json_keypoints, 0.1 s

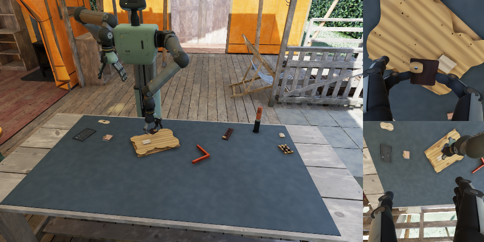R 573 -15 513, 0 0 -100, 0 100 0, 126, tips 0 -75 145, 23 74 147, 0 74 147, -23 74 147. L 471 170 84, -1 2 -100, 86 -51 -1, 45, tips 0 32 129, 23 -78 145, 0 -30 131, -23 -77 145. Base. Camera 1806 524 987, -85 -9 -52, -11 99 0
{"right": {"points": [573.4, -14.4, 633.5, 573.1, -87.9, 513.8, 573.1, 58.2, 513.2], "thumb": [0.0, -75.3, 145.1], "index": [23.0, 73.7, 146.7], "middle": [0.0, 73.7, 146.7], "ring": [-23.0, 73.7, 146.7]}, "left": {"points": [472.0, 167.8, 203.7, 499.2, 153.3, 83.3, 443.2, 186.5, 84.2], "thumb": [0.0, 32.4, 129.5], "index": [23.0, -77.6, 144.8], "middle": [0.0, -30.5, 131.1], "ring": [-23.0, -77.3, 144.9]}, "base": [0.0, 0.0, 0.000]}

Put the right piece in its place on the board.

{"right": {"points": [573.3, -14.5, 633.5, 573.0, -87.9, 513.8, 573.0, 58.2, 513.3], "index": [23.0, 73.6, 146.8], "middle": [0.0, 73.6, 146.8], "ring": [-23.0, 73.6, 146.8]}, "left": {"points": [474.7, 151.4, 204.8, 493.2, 137.4, 84.5, 455.1, 169.5, 85.2], "thumb": [0.0, 23.4, 126.5], "index": [23.0, -77.6, 144.7], "middle": [0.0, -15.5, 125.1], "ring": [-23.0, -77.4, 144.8]}, "base": [0.0, -0.1, 0.000]}
